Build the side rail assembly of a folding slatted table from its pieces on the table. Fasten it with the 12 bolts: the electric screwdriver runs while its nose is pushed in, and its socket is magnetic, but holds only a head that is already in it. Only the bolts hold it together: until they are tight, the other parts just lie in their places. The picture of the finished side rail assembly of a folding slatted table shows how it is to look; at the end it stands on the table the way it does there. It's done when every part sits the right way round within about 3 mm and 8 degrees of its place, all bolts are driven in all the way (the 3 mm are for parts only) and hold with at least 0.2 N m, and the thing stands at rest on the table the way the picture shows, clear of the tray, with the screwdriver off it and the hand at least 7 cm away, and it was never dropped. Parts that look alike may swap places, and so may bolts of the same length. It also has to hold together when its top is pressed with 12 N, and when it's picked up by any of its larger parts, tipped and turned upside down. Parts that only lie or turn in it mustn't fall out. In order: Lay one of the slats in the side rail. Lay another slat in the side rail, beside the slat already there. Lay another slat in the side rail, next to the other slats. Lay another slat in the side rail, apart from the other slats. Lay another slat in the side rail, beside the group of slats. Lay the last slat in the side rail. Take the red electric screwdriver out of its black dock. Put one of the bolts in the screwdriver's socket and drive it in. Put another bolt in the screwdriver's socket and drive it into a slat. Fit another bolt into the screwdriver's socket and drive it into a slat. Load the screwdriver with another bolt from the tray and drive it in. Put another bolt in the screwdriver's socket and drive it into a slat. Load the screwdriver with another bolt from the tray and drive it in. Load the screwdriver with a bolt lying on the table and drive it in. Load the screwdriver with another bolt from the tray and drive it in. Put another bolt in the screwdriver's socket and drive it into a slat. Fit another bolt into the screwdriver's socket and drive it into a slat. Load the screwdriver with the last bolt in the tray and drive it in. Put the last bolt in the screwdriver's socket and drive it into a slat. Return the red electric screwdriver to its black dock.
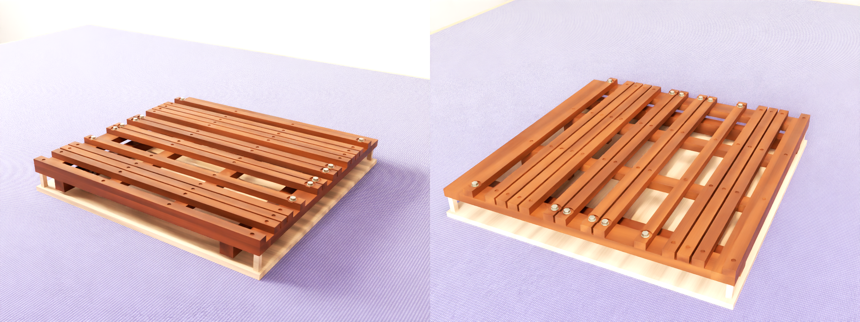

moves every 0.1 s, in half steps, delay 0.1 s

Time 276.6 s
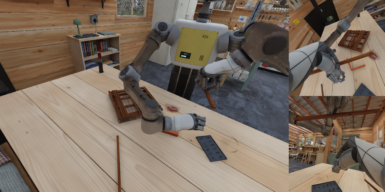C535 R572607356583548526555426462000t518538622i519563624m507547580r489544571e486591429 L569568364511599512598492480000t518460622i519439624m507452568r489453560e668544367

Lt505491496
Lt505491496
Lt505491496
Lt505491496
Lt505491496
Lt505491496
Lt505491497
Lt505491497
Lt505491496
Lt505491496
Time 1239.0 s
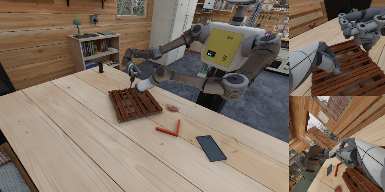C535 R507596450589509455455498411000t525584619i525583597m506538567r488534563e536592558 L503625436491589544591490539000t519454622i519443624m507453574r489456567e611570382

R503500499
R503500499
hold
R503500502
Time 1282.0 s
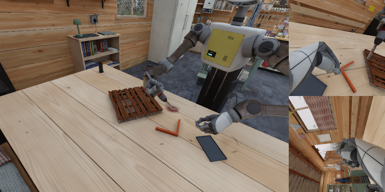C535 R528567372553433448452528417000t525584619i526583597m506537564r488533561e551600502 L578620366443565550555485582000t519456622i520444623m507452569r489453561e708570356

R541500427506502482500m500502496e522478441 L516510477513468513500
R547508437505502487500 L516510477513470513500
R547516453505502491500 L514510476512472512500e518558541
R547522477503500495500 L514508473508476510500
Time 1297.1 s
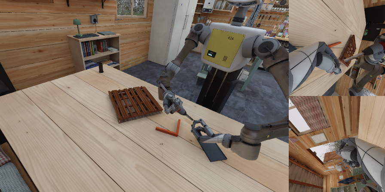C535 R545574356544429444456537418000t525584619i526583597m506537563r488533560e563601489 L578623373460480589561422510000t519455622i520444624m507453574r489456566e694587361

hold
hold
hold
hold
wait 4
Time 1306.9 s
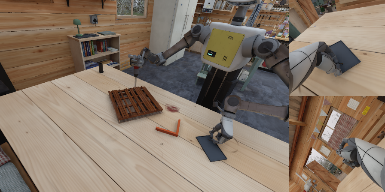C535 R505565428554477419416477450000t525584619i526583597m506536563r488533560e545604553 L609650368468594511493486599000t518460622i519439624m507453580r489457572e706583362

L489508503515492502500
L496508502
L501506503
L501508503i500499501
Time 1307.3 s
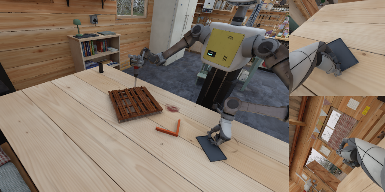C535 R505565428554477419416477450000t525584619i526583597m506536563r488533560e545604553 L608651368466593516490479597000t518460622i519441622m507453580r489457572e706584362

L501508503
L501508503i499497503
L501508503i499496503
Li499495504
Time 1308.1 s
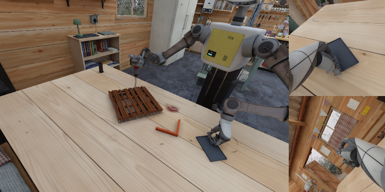C535 R505565428554477419416477450000t525584619i526583597m506536563r488533560e545604553 L608652368466593516490479597000t518458623i520445621m507453580r489457572e706584362

Lt500496498i499498501m500500499r500500499
Lt501492497i500502500m500500496r500500497
Lt501492498
Lt501492498m500500497r500500497
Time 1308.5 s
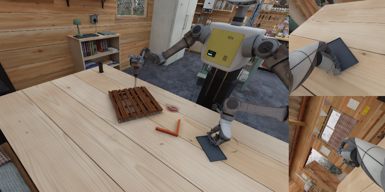C535 R505565429554476419416477450000t525584619i526583597m506536563r488533560e545604553 L608652368466593516490479597000t518458623i520446621m507453577r489457569e706584362

Lm500500497r500500497
Lt501493497m500500497r500500497
Lt501493497m500500497r500500497
L503504502t501493497m500500497r500499497
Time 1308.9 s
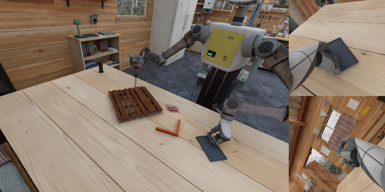C535 R505565429554477419416477450000t525584619i526583597m506536563r488533560e545604553 L608652368466593516490479597000t518457623i520446621m507453573r489457565e706584362

L503500502t501493497m500500497r500499497
L502496501m500500497
L502490501m500499497r500499498
L502484501
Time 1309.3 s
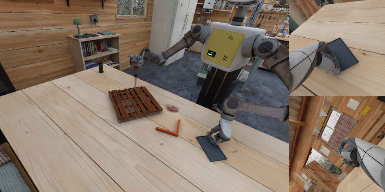C535 R505565428554477419416477450000t525584619i526583597m506536563r488533560e545604553 L608651368467593516490479597000t518457623i520445622m507452569r489455562e706584362

L501480503t501493498r500499499
L501480503t501493498r500499499
L502484501
L502490501t501493497
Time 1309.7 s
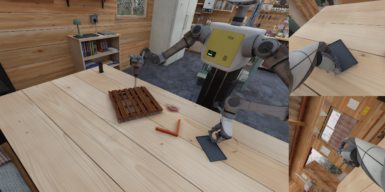C535 R505565428554477419416477450000t525584619i526583597m506536563r488533560e545604553 L608648369467593516490479597000t518456623i520444623m507452568r489454561e706582361

Lt501493497i501504499
Lt501493497
Lt501493497
Lt501493497i500504498
Lt501493497
Lt501493497
Lt501493497
Lt501493497
Lt501493497
Lt501493497
Lt501493497
Lt501493497
Lt501493497
Lt501493497
Lt501493497
Lt501493497
L508502502t501494498i501503499m500500501r500500501
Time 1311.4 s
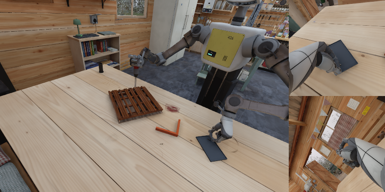C535 R505565428554477419416477450000t525584619i526583597m506536563r488533560e545604553 L608647369467593516490479597000t518456623i520445623m507452568r489454561e706582361

L520510505t500498498i500499500m500501505r500502505e510494499
L522510506t499502499i499496501m499501510r500502508
Lt500503499i499495501r500502509
Lm500500505
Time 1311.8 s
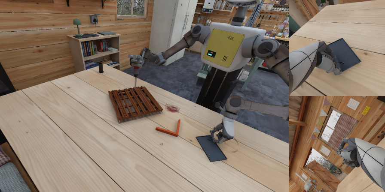C535 R505565428554477419416477450000t525584619i526583597m506536563r488533560e545604553 L611649369467593516490479597000t518458622i519440624m507453577r489456569e708581361

Lm500500502
Lm500500502
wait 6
L502498501
hold
hold
hold
hold
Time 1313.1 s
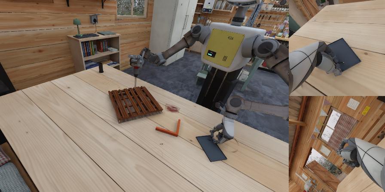C535 R505565428554477419416477450000t525584619i526583597m506536563r488533560e545604553 L611649369467593516490479597000t518459622i519439624m507453580r489457571e708581361

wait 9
L500498500500506500500
L499498497500518500500
L501498494500528500500
L501496494500532500500
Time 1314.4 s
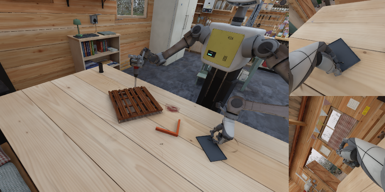C535 R505565428554477419416477450000t525584619i526583597m506536563r488533560e545604553 L611649368469593520501479598000t518459622i519439624m507453580r489457571e710578360

L500496493500534500500
L499496495500536500500
L499498495502538501500
L499498495502536501500
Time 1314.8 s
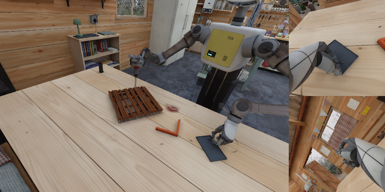C535 R505565428554477419416477450000t525584619i526583597m506536563r488533560e545604553 L610649367476593528526479594000t518459622i519439624m507453580r489457571e712571358

L500498493500536500500
L500498493499536502500e498464487
L499498495502534501500
L499496495502530501500
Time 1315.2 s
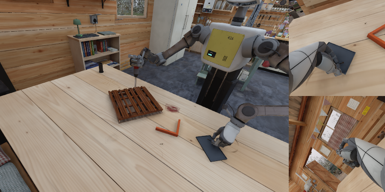C535 R505565428554477419416477450000t525584619i526583597m506536563r488533560e545604553 L610649366483593533547479586000t518459622i519439624m507453580r489457571e713565356

L500496496500520500500
hold
hold
hold
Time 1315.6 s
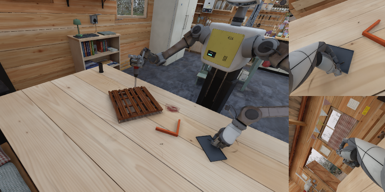C535 R505565428554477419416477450000t525584619i526583597m506536563r488533560e545604553 L610649365487593535557478579000t518459622i519439624m507453580r489457571e712561355

L499498502
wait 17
L497500505500502500500
L492504509500504500500
L491506511
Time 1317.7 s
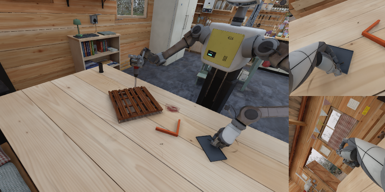C535 R505565428554477419416477450000t525584619i526583597m506536563r488533560e545604553 L609650366487593535558478578000t518459622i519439624m507453580r489457571e711562355

L489506510499502502500
L493506508499502502500
L498508503
L501508503
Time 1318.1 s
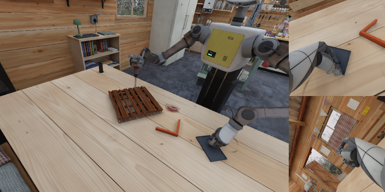C535 R505565428554477419416477450000t525584619i526583597m506536563r488533560e545604553 L607652367487593535559479578000t518459622i519439624m507453580r489457571e710565355

L501506503
L502506504
L502506504
hold
hold
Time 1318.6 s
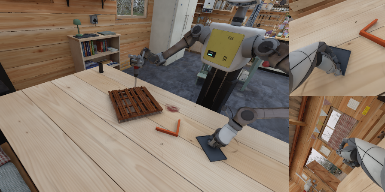C535 R505565428554477419416477450000t525584619i526583597m506536563r488533560e545604553 L607652366487593535559479578000t518459622i520441622m507453580r489457571e710565355

Lt501496500i500502501
Li500503501
Lt501496500
Lt500499500i499499501
Lt500496499i500501500m500500499r500500498
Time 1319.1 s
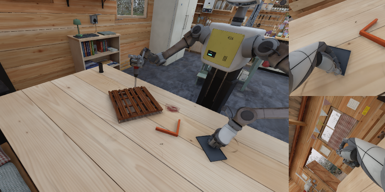C535 R505565428554477419416477450000t525584619i526583597m506536563r488533560e545604553 L607652367487593535559479578000t519456622i520444623m507453580r489457571e710566355

Lt500496498i500502499m500500496r500500497
Lt500495498i500503499r500500497
Lt500495498m500500497r500500497
L503502502m500500497r500500497
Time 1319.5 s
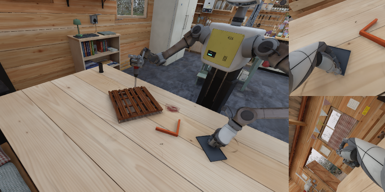C535 R505565428554477419416477450000t525584619i526583597m506536563r488533560e545604553 L607652367487593535559479578000t519456622i520444622m507453576r489457568e710566355

L505500503m500500497r500500497
L505496503m500500497r500500497
L503490502t500495498m500500497r500499497
L501484503t500495498i501504498m500500497
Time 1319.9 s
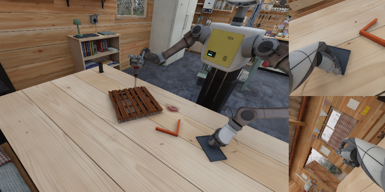C535 R505565428554477419416477450000t525584619i526583597m506536563r488533560e545604553 L607652367487593535559479578000t519456622i520444623m507453573r489456565e710565355

L501480503t500495498m500499497r500499498
L501480503t500495498r500499498
L499482502t500496498
L502486501t500496498r500499499
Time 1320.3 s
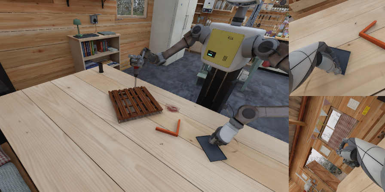C535 R505565428554477419416477450000t525584619i526583597m506536563r488533560e545604553 L607648367487593535559479578000t519455622i520444623m507452569r489455561e711563354

L502492501t500496498
Lt500496498
Lt500495498
Lt500495498
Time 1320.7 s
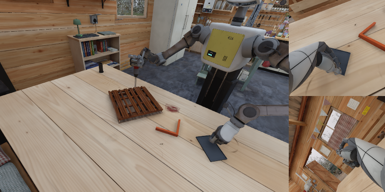C535 R505565428554477419416477450000t525584619i526583597m506536563r488533560e545604553 L607647367487593535559479578000t519456622i520444623m507452569r489454561e711562354

Lt500496498
Lt500496498
Lt500496498
Lt500495498
Lt500496499
Lt500496499
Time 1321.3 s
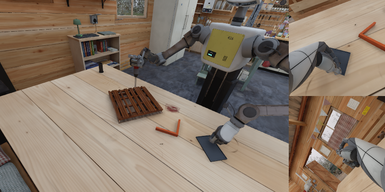C535 R505565428554477419416477450000t525584619i526583597m506536563r488533560e545604553 L607647367487593535559479578000t519455622i520444623m507452569r489454561e711562354

Lt500496499
Lt500496499
Lt500496499
Lt500496498
